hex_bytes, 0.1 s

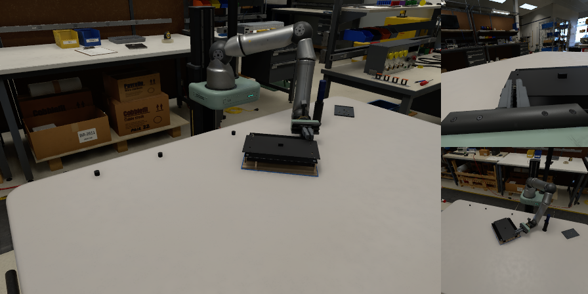R 346 508 1084, -7 -3 -100, -100 0 7, 6. Base. Camera 576, 0 46 89, 100 -1 0

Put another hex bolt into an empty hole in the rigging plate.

7F18007FF800800800FFE800800800
